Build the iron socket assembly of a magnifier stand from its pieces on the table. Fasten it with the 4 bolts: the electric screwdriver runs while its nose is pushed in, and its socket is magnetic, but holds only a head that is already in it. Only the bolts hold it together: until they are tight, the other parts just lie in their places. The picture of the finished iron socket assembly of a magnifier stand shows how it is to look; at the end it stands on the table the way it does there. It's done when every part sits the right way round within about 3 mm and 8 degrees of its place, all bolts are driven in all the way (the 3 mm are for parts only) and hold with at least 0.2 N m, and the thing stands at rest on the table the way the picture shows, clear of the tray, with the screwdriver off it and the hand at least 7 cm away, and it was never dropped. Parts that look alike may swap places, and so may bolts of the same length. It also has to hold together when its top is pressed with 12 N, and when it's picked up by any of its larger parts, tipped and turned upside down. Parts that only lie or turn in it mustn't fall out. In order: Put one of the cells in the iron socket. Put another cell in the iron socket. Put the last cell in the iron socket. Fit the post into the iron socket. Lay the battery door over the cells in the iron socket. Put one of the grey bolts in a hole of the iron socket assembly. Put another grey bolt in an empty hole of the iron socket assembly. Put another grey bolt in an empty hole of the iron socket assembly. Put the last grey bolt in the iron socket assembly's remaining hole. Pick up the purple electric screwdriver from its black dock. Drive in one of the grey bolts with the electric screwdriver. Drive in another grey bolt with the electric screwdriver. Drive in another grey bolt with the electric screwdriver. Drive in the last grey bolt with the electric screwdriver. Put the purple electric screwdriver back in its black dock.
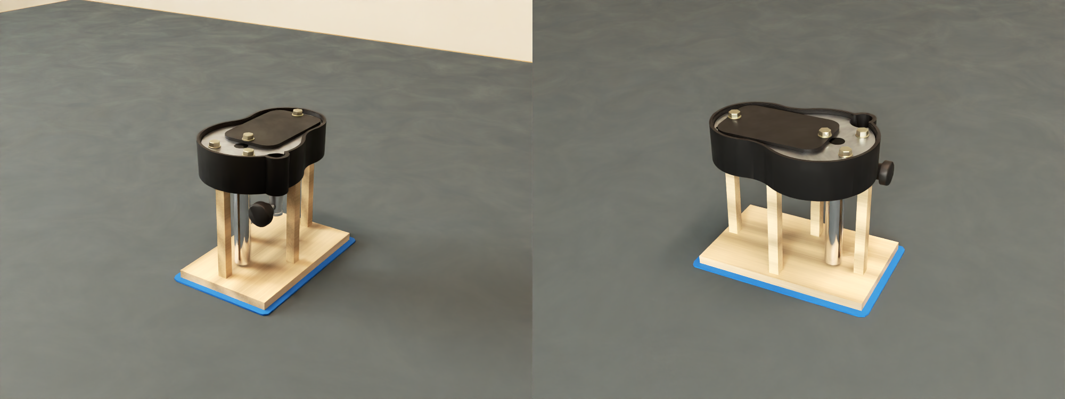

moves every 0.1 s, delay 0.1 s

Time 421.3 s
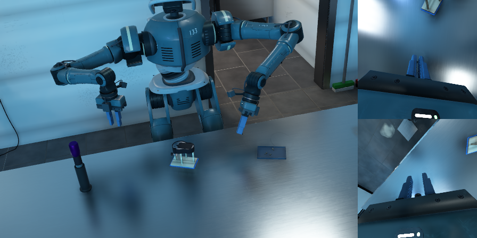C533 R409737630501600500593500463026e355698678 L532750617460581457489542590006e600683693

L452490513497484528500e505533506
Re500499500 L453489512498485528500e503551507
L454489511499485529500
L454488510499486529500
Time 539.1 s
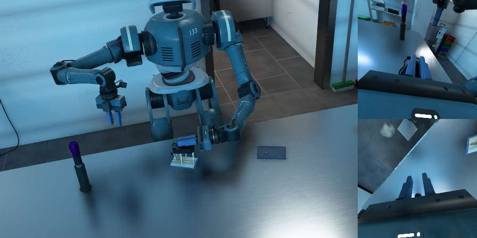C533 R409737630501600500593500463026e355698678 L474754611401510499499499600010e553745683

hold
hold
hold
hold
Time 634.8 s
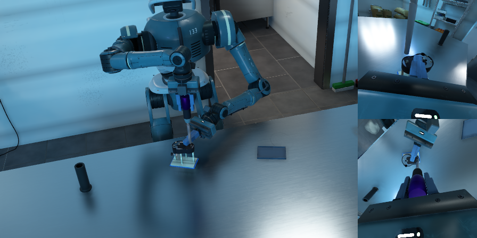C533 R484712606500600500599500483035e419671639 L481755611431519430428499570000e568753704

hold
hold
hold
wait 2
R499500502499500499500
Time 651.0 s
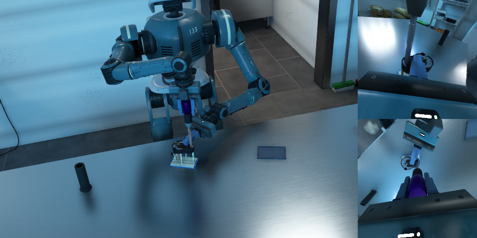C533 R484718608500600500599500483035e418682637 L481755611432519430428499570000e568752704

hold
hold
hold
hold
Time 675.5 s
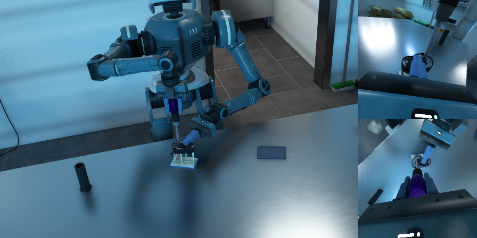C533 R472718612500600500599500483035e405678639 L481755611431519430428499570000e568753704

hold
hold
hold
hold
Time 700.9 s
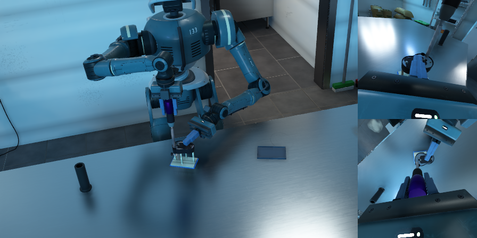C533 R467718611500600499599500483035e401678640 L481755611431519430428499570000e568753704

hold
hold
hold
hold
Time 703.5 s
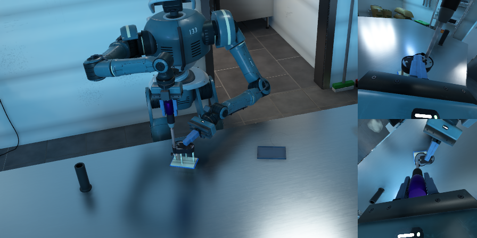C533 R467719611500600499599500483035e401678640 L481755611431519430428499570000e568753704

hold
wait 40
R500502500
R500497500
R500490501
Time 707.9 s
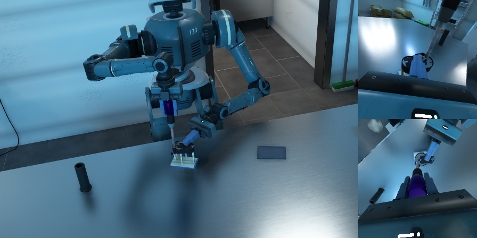C533 R467719611500600499599500483035e401678640 L481755611431519430428499570000e568753704

R501481500
R499471499
R494468497e499480504
R482474494e490479508
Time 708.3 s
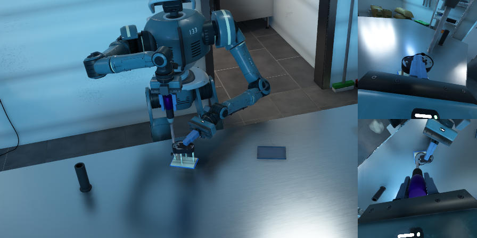C533 R467711611500600500599500483035e402675641 L481755611431519430428499570000e568753704

R466486489
R453497485
R449501483500501500500
R449502484
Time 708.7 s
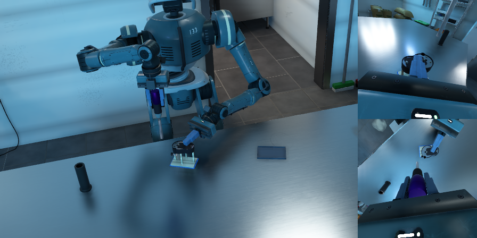C533 R454704606500600500599500483035e394671645 L481755611431519430428499570000e568753704

R449501483
R449500483
R449499483e480501513
R448499483
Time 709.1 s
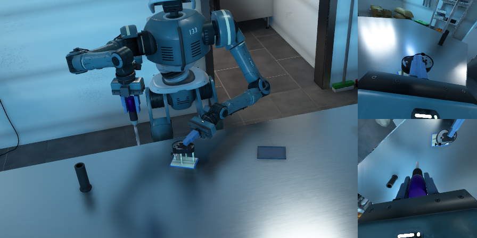C533 R432705599500600500598500482035e382674650 L481755611431519430428499570000e568753704

R448499483
R448500483
R448500483
R449500483
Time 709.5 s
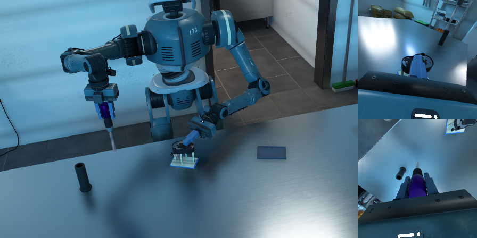C533 R409705591501600500598500482035e376674654 L481755611431519430428499570000e568753704

R451500483
R455500484
R463499487499500500500
R472499491
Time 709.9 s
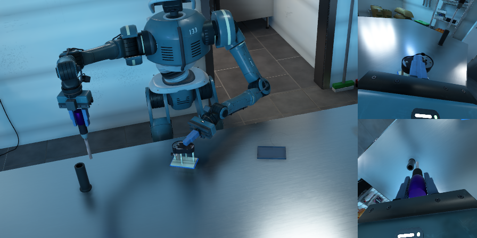C533 R387705584501600501598499482035e375675655 L481755611431519430428499570000e568753704

R482499494
R490499496
hold
hold
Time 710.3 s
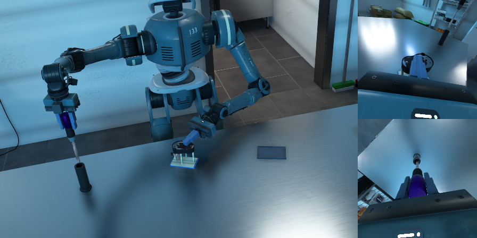C533 R378705581501600500598499482035e377674654 L481755611431519430428499570000e568753704

hold
hold
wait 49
R500500500
R500503500 L500502501
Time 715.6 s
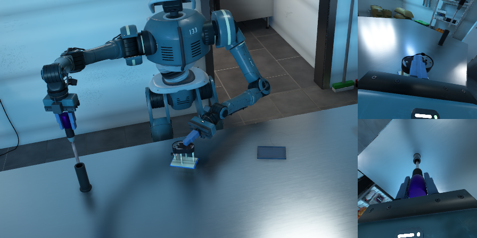C533 R378705581501600500598499482035e377674654 L481755611431519430428499570000e568753704

R500508501 L501497501
R500515502 L503492503
R500519502500499500500 L507486506
R500522501 L514485514
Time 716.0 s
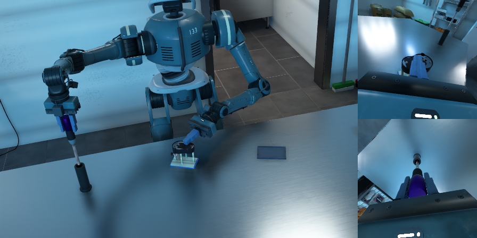C533 R378709582501600500598499482035e375676654 L481753611432520430428499570000e568753704

R500525500 L522485522500500500514
R500530501 L527485527500500500507
R501535501 L529483530500500500518
R501533500 L529483530
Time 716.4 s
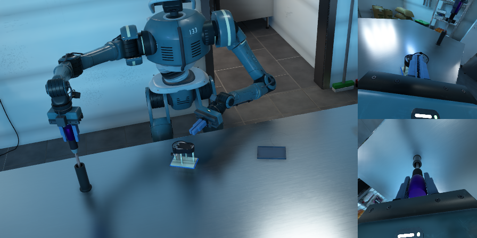C533 R378721582501600500599499483035e372681656 L490747620432520430428499569005e577751712

R500527500e498507501 L529484529500500500528e534479526
R500519500 L527486527
R500513501 L523487523500500500524
R500510501 L515491516
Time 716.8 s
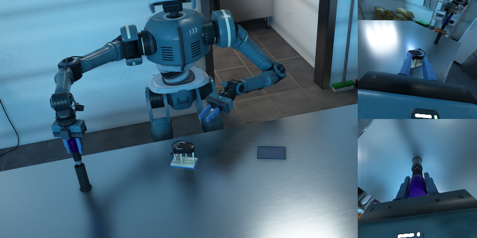C533 R378733582501600500599499483035e371685657 L503740633432521429428499569032e590743723

R499508500 L510494510500501501516
R500505500 L505496505
L502498502500500500504
hold
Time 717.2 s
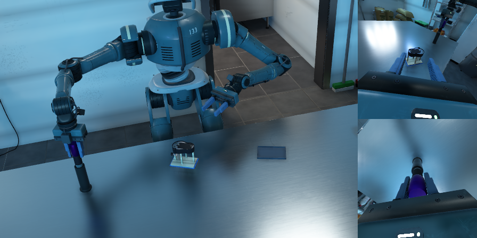C533 R378737582500600500599500483035e370686657 L508737638432520430428499570057e596737728

hold
R501499500501500500500
hold
hold
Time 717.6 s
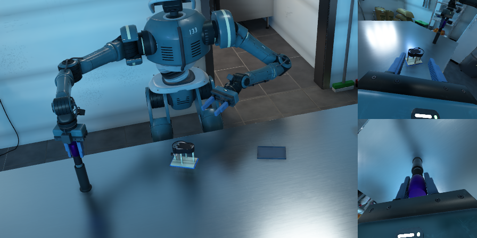C533 R378737582500600500599500483035e370686657 L508737638432521430428499569059e596737728

hold
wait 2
R501500501500500499521
hold
hold
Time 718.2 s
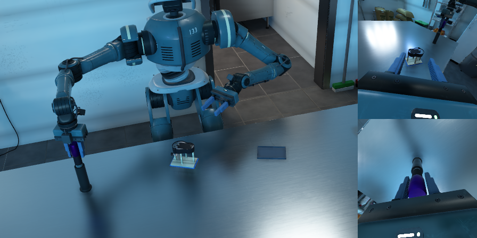C533 R378737582500600500599500483043e370686657 L508737638432521430428499569059e596737728

R499501500
hold
hold
R500497500
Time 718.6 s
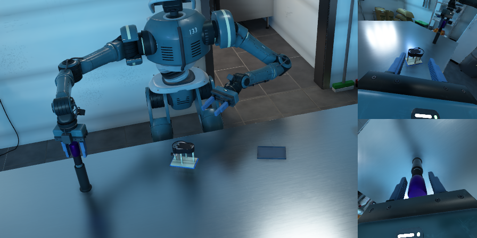C533 R378737582501600500599499483056e370687657 L508737638432521430428499569059e596737728

R500493500
R499486500
R499478500
R500469501
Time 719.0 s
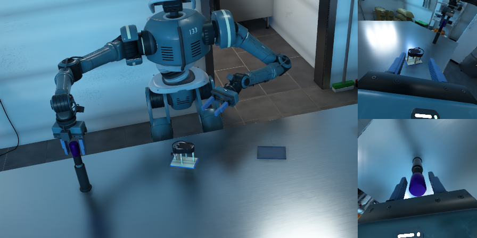C533 R378733582501600500599500483056e370685657 L508737638432521430428499569059e596737728

R501462501
R501464505
R499472511
R497482514
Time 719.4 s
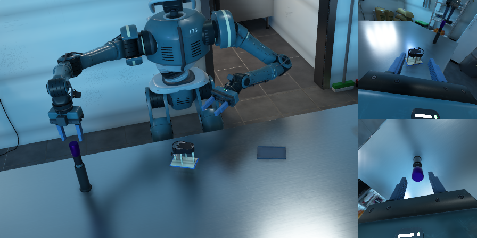C533 R378718584500600500599500483056e371680657 L508737638432520430428499569059e596737729

R497489512
R499495507
hold
R500500501
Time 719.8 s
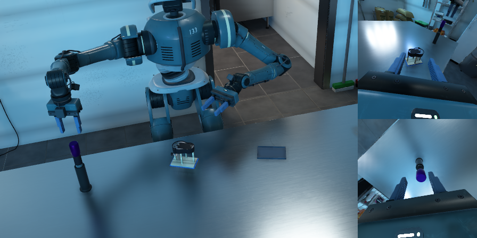C533 R377713588500600500599500483056e368679660 L508737638432520430428499569059e596737728

hold
hold
hold
hold
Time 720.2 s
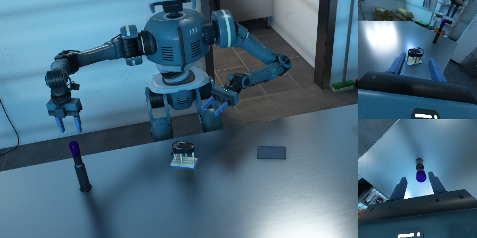C533 R377713588500600500599500483056e368679660 L508737638432521430428499569059e596737728

hold
hold
hold
hold
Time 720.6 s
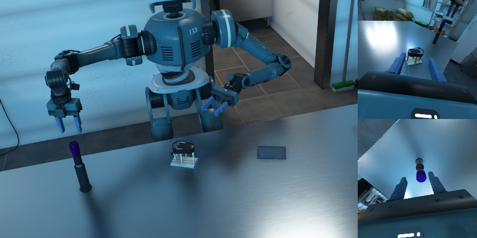C533 R377713588500600500599500483056e368679660 L508737638432521430428499569059e596737728

done
